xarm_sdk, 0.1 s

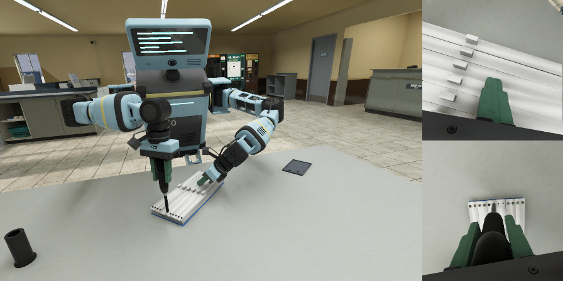R 579 -100 164, 5 -4 -100, -58 -81 0, 34. L 439 45 41, -45 -57 -69, -78 63 -2, 0. Base. Camera 1173 -84 474, -92 23 -32, 25 97 -4
right.set_servo_cartesian([578.6, -99.8, 163.7, 179.8, -3.5, -35.7])
right.set_gripper_position(263)
left.set_servo_cartesian([438.8, 44.7, 41.3, -178.7, -46.3, -130.1])
left.set_gripper_position(0)
base.move(0.0, 0.0, 0.0)

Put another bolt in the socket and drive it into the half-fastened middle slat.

right.set_servo_cartesian([578.4, -100.2, 162.8, 179.3, -3.5, -35.7])
right.set_gripper_position(2)
left.set_servo_cartesian([438.7, 45.0, 39.7, -178.8, -46.2, -130.1])
left.set_gripper_position(1)
